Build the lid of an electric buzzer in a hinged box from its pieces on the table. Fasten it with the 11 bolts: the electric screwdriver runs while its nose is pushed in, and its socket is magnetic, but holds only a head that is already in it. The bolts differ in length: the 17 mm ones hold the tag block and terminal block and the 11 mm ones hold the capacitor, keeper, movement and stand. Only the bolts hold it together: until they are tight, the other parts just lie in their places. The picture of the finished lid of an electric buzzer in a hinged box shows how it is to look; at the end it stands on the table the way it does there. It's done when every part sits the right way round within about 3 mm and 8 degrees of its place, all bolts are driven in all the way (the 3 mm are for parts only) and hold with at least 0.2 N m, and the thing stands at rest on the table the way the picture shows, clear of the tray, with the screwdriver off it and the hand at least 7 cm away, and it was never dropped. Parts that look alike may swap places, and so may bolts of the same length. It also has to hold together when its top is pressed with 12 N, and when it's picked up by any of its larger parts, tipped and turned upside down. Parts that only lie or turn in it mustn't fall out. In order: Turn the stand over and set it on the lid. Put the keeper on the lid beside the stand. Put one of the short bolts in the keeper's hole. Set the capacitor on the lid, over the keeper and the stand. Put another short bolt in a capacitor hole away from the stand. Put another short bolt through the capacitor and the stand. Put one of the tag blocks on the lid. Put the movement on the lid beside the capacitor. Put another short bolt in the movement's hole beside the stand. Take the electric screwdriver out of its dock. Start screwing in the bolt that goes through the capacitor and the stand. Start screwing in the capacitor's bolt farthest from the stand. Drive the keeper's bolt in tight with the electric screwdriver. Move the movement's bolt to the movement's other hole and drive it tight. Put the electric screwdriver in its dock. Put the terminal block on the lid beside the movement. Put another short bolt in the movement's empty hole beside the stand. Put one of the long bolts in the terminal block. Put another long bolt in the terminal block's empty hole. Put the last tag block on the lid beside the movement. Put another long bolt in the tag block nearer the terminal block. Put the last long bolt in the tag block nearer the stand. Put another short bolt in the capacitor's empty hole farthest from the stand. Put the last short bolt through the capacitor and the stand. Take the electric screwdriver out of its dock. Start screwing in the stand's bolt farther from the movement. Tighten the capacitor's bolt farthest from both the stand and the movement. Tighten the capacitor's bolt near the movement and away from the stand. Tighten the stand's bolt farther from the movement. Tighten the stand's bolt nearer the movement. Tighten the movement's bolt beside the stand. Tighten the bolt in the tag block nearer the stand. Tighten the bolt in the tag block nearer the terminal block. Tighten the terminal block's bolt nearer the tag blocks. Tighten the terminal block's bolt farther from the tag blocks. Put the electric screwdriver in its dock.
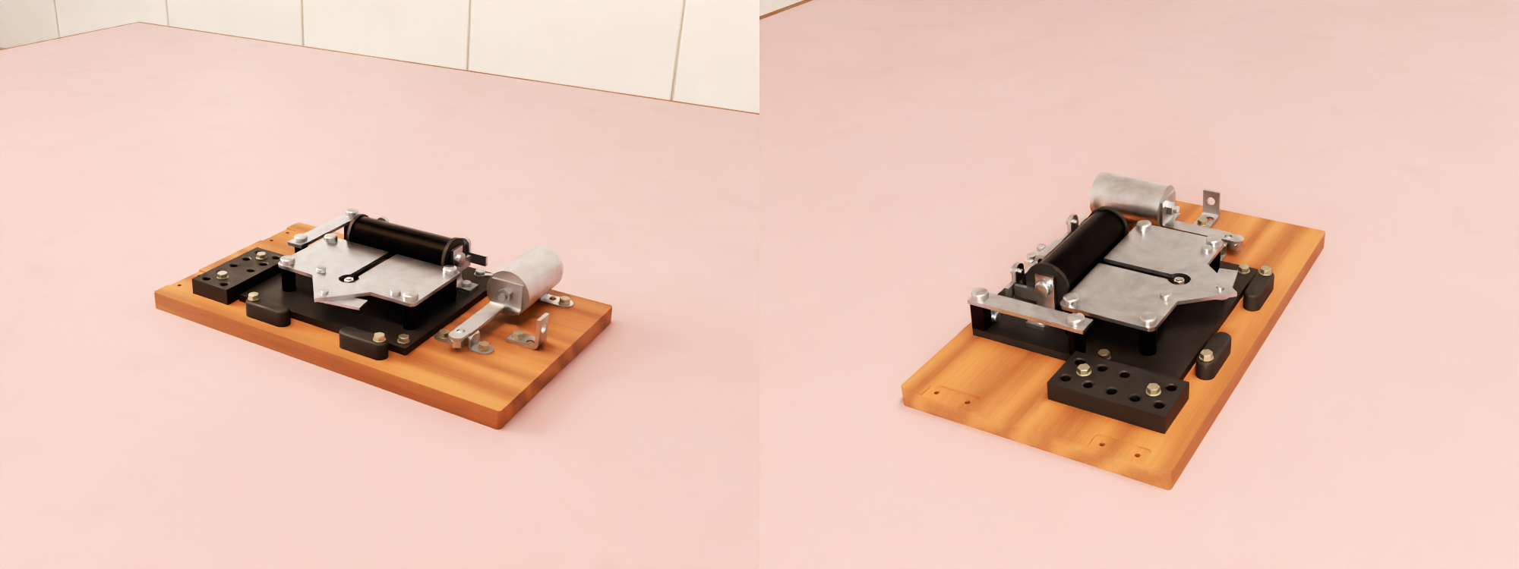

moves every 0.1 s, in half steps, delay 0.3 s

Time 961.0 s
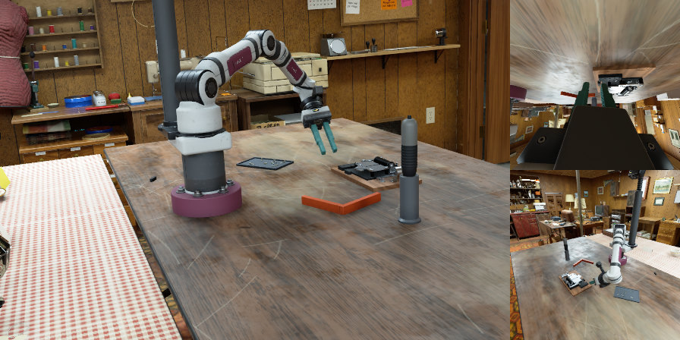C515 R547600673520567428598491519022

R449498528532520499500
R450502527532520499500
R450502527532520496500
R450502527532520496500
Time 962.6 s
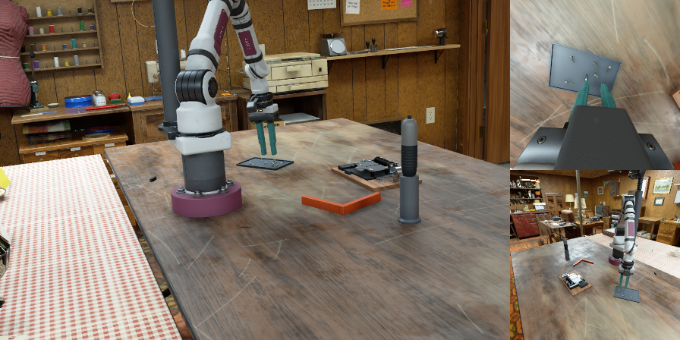C515 R503605697509599506588495453022

R495508504503502500500
R498502501
hold
hold
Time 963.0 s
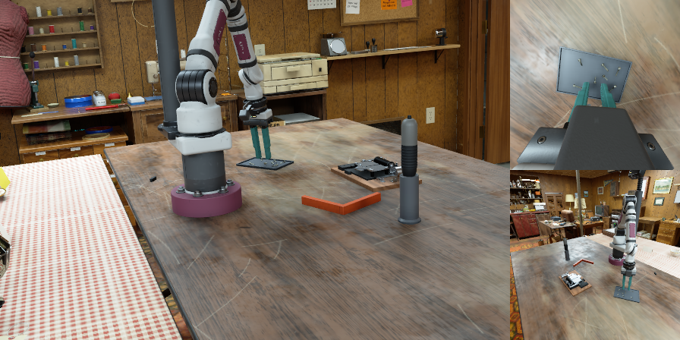C515 R500608699509599513586499449022

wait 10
R500500500500500500488
R500502500
R500506497
R500512497
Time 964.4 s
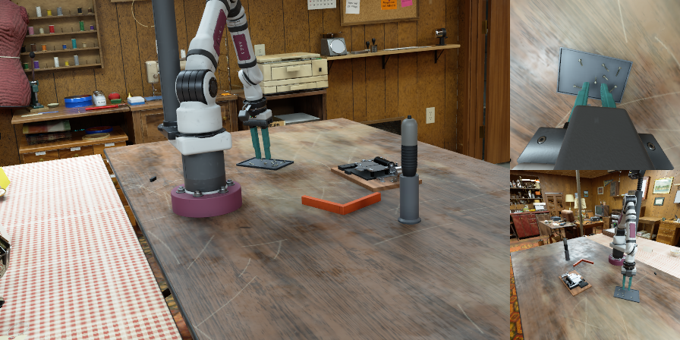C515 R500608699509599513586499448022

R500516497500502500500
R499514498
R500512500
R500510500
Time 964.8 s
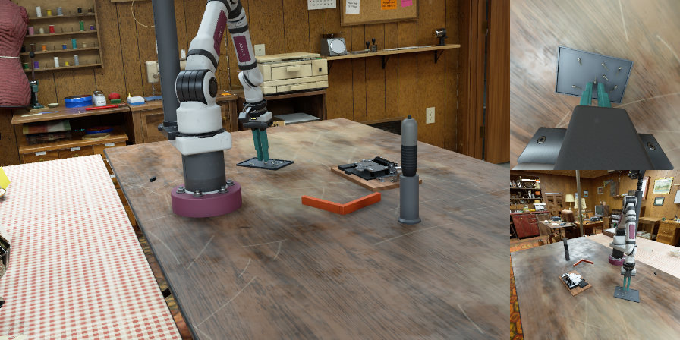C515 R500610698509599513585499448010

R500506500
R500504500
hold
R500500500500500500497
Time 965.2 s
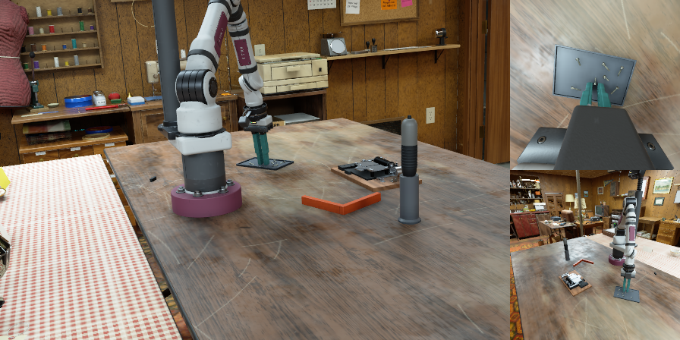C515 R500612698509599513585499447010

hold
hold
hold
hold
hold
